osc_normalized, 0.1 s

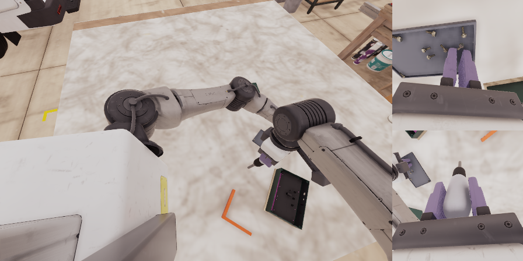R 406 128 1062, 10 -20 -97, -89 -46 0, 34. L 626 217 782, -4 -2 -100, 39 -92 0, 8. Base. Camera 167 60 1457, 5 42 -91, 99 -12 0

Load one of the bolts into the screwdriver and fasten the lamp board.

[0.000, 0.000, 0.000, 0.000, 0.000, 0.000, 0.71, 0.000, 0.000, -0.012, 0.000, 0.000, 0.000, 0.81, 0.000, 0.000, 0.000]
